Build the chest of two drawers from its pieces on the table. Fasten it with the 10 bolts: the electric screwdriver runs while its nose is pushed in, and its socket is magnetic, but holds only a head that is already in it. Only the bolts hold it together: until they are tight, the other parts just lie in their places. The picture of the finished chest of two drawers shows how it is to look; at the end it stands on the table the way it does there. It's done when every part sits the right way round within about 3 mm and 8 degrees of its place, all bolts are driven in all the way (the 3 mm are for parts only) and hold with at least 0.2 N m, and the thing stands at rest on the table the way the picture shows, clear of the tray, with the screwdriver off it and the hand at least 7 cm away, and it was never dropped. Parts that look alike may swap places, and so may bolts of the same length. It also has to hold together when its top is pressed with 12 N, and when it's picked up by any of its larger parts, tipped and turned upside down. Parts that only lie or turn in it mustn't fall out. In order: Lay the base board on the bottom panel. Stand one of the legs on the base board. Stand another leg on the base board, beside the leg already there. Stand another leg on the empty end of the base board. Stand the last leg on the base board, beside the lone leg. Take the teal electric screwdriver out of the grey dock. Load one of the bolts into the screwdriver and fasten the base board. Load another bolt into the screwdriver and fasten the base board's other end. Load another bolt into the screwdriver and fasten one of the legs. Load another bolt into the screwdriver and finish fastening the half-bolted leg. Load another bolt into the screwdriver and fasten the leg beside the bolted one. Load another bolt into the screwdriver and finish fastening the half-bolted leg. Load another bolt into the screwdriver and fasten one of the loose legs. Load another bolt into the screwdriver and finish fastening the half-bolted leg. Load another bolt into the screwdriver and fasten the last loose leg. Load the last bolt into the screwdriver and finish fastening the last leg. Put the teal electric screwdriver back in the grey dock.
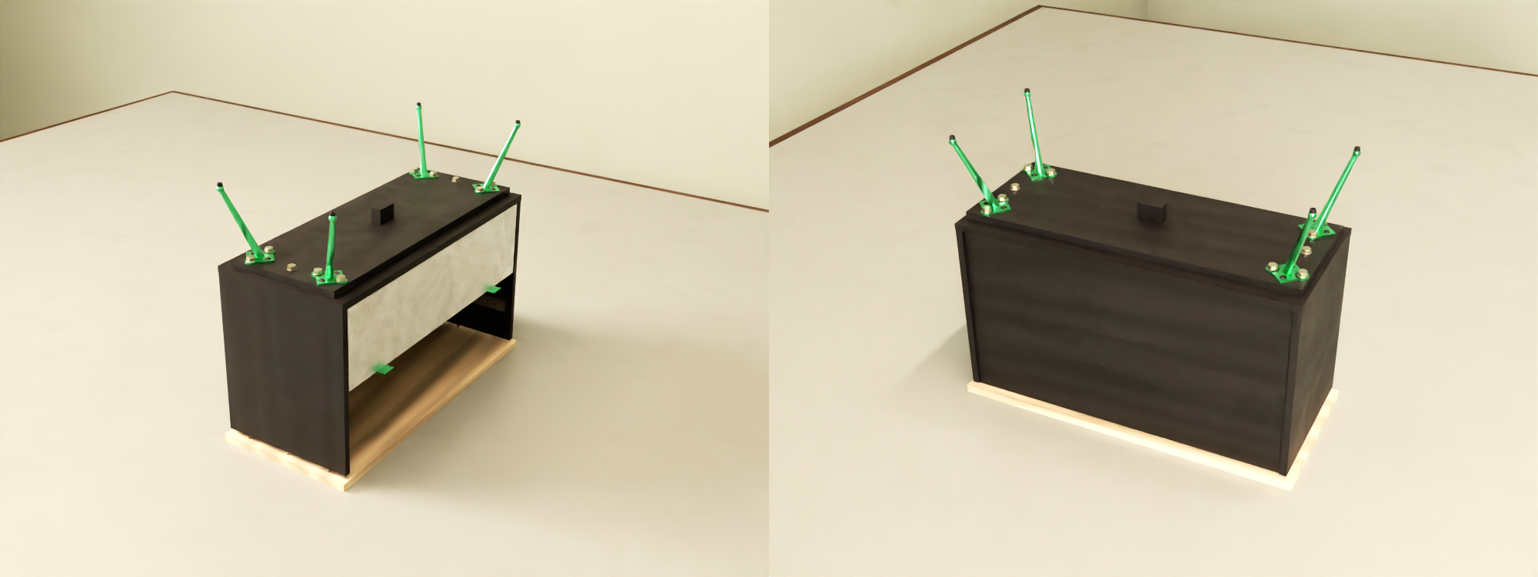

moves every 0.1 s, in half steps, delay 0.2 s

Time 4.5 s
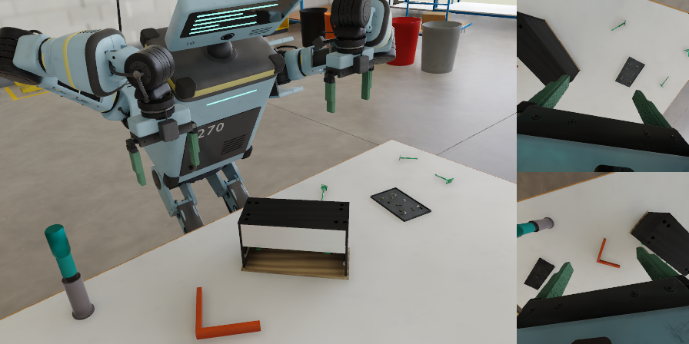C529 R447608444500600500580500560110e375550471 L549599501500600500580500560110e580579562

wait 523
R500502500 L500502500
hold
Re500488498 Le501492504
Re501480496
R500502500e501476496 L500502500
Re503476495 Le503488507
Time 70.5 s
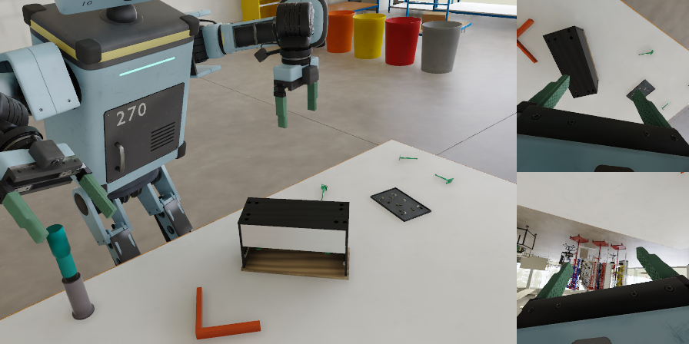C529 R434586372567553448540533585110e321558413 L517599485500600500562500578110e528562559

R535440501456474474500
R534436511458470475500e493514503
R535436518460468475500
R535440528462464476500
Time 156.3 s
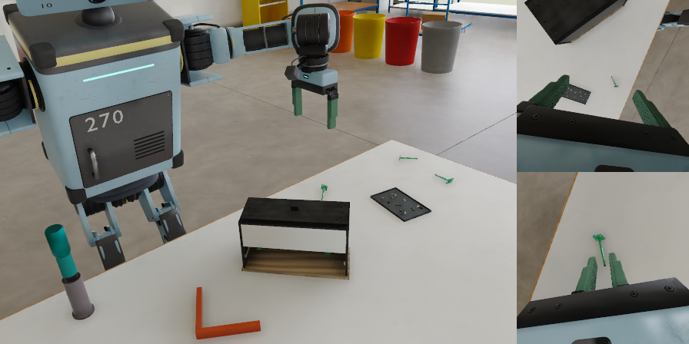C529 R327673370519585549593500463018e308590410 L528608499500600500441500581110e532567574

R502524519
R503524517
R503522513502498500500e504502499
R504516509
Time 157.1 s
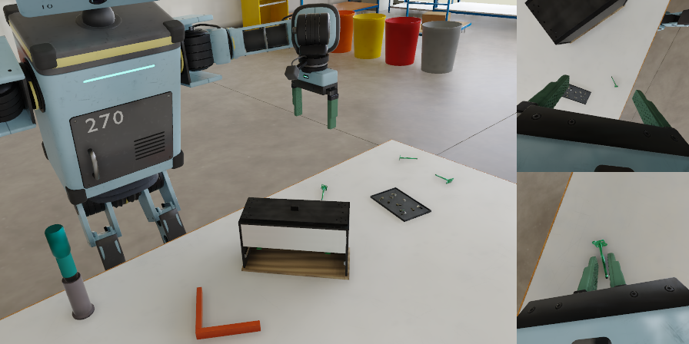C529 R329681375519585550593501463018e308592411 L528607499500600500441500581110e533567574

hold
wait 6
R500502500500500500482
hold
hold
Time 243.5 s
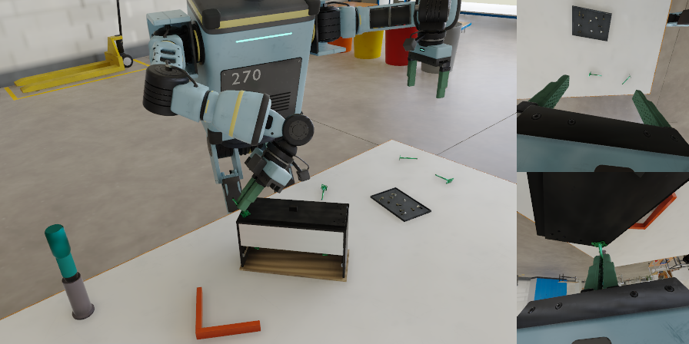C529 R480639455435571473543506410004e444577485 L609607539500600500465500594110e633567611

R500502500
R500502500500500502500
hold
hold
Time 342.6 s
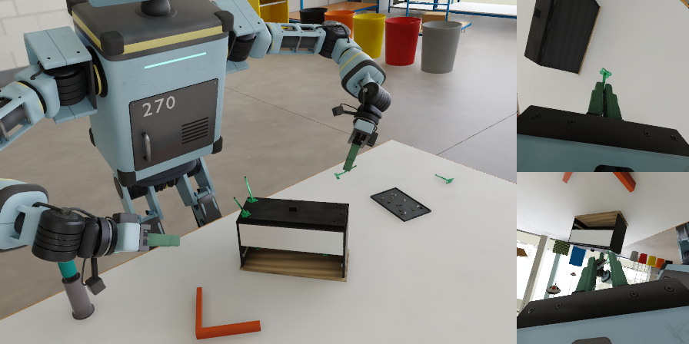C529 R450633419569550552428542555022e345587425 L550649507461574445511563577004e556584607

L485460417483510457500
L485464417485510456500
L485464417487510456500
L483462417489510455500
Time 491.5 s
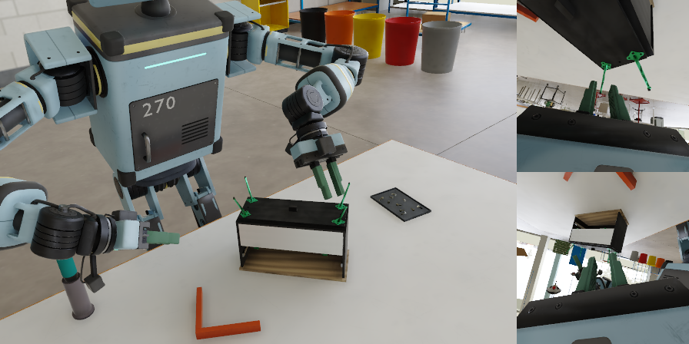C529 R450629419569550552428542556022e344586425 L533631448525576439590504543022e557588548

R498440502
R498454500
R500474500
R500490498
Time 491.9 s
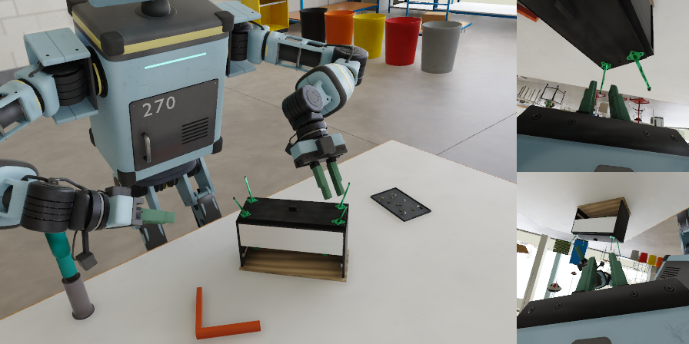C529 R449617419569551551428542556022e342582426 L533631448525575439590504543022e557588548

hold
R500500500
hold
hold
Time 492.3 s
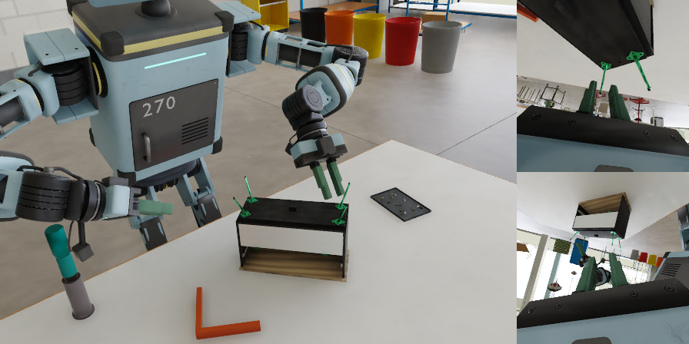C529 R449614419569550552428542556022e342581425 L533631448525576439590504543022e557588548

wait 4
B499503497
B498509492
B496515486
B495521481
B494526476
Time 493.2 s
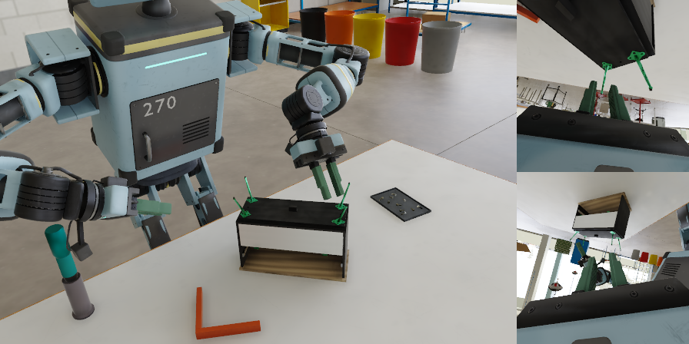C529 R448615421571550550430542557022e342581430 L532631448524576439591504541022e559588548

B493530472
B493533469
B492534468
B492535467
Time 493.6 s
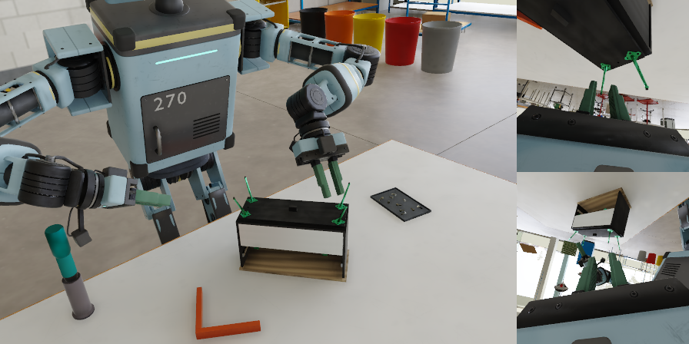C529 R447614429574550544434542563022e341581447 L533631449519576437594504533022e567588547

B492535467
B493533469
B493530472
B494526475
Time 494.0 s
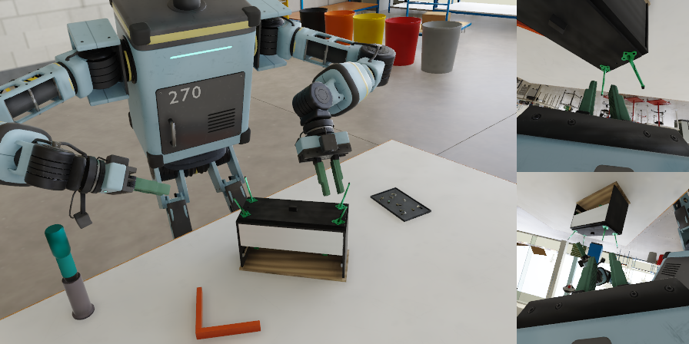C529 R445614440578550536441542569022e342581467 L533631451512576436597504524022e576588544

B495522479
B496517484
B497511490
hold
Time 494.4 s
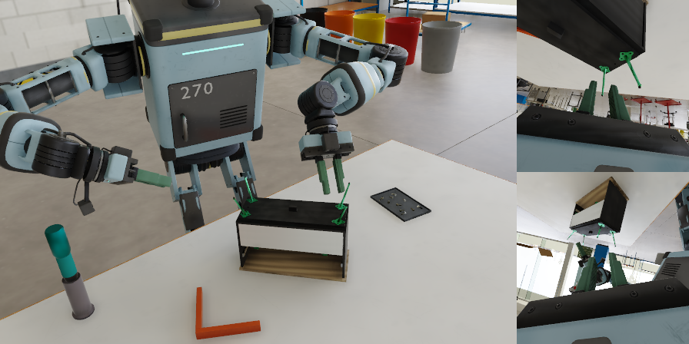C529 R445614446580550531446542573022e343581480 L533631452508575435598504517022e583588542

hold
hold
hold
hold
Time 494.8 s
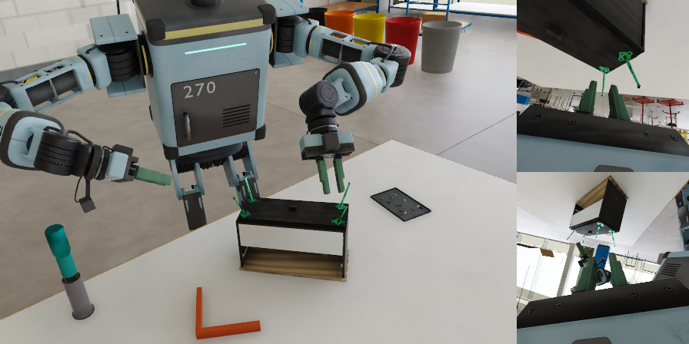C529 R445615447581550531446542573022e344581482 L533631452508576435599504517022e583588542

hold
hold
hold
hold
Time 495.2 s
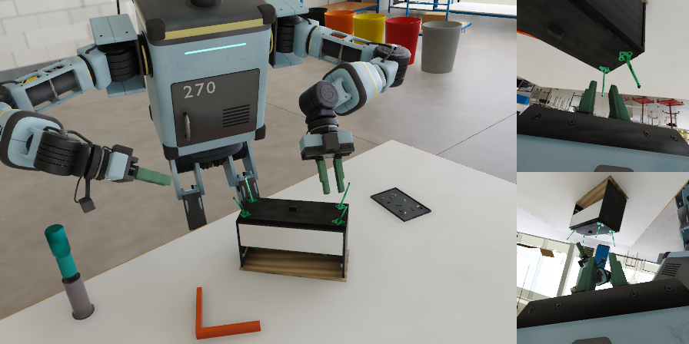C529 R445614447581550531446542573022e344581482 L533631452508576435599504517022e583588542

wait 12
R498498500498500502540
R491494496491496504540
R480490490480488506540
R464488478465478511533
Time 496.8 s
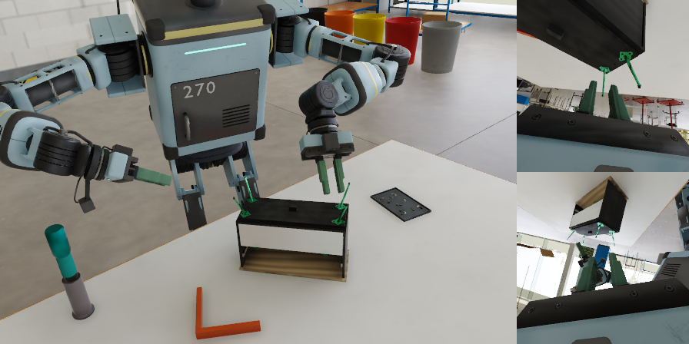C529 R444614447580552530445543572030e343581482 L533631452508576435599504517022e583588542

R451490469451470518500
R438496464446464521500
R428502462446458525500
R423506459447452528500
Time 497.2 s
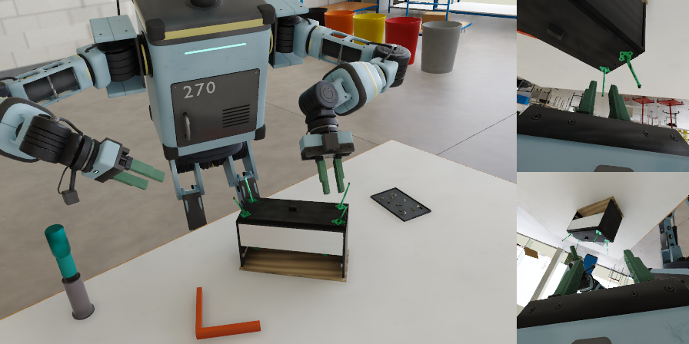C529 R436612442569568526429554546070e343577482 L533631452508576435599504517022e583588542

R423506457451448528500
R423506457457446530500
R421504457460444532500
R423504459462442533500
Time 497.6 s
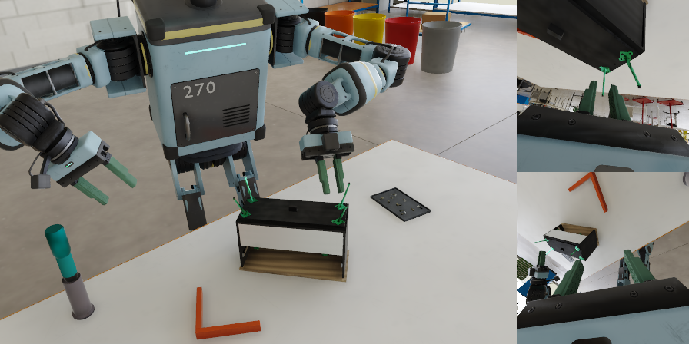C529 R419613432545588518411546497070e344574480 L533631452508576435599504517022e583588542

R428508462468442534500e505484495
R436516464474444533500
R447522468481448531500
R464522478487462524500
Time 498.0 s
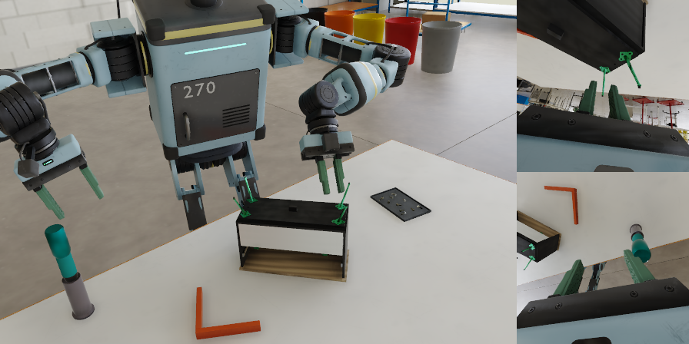C529 R403614424517598507415518450070e346572479 L533631452508576435599504517022e583588542

R478516487492476517500
R489510494496488509500
hold
hold
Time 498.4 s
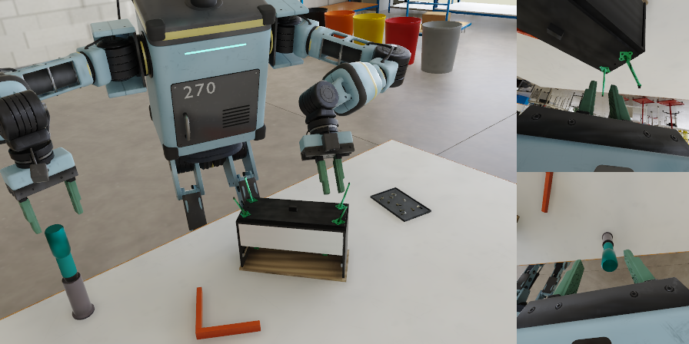C529 R396618419500600500430500429070e347572478 L533631452508576435599504517022e583588542

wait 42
R500500502
R494504507
R487512512
R480526518
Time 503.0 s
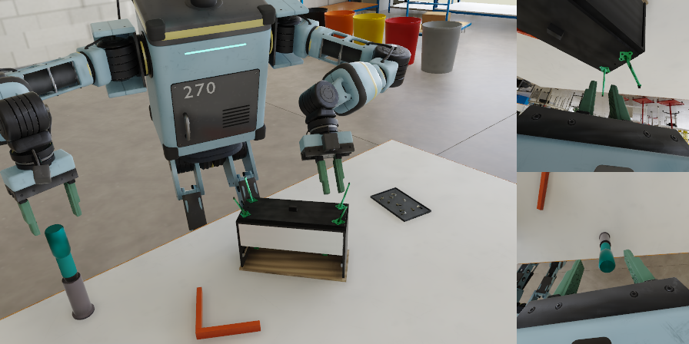C529 R395619420499600500430499429070e346572479 L533631452508576435599504517022e583588542

R473538521
R475552519
R483564511
R491566504
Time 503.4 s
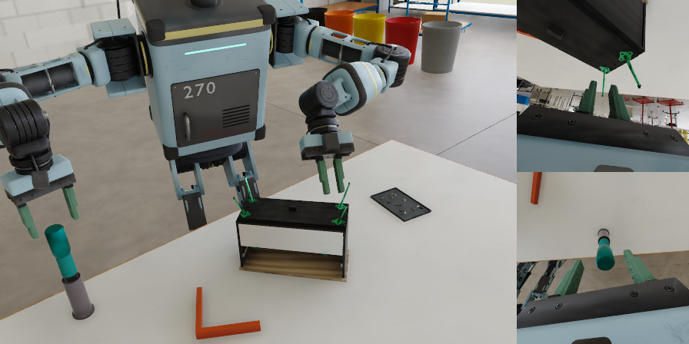C529 R391625423499600500430499429070e341574483 L533631452508576435599504517022e583588542

R496560499
R498550500
R499538504
R499524504
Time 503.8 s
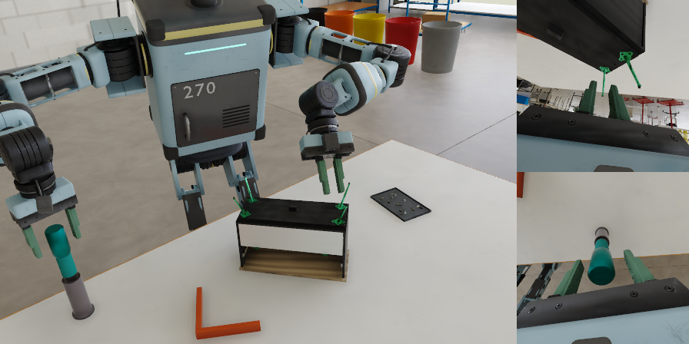C529 R389639424499600500430500429070e341578484 L533631452508576435599504517022e583588542

R500514502
R500506500
hold
R500500500500500500460
